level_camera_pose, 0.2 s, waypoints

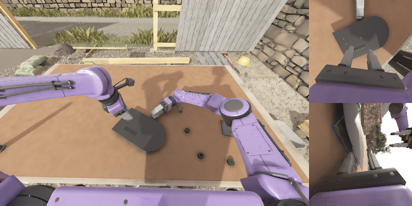R -2 531 350, -79 16 -60, -9 -99 -14, 42. L -122 394 265, 25 96 12, 45 -1 -90, 42. Base. Camera 581, 0 77 64, 100 0 0
R500633337421516440491401486042 L470598316525596512545499410042 B500500500

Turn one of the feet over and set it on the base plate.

R502632339421516440491401486042
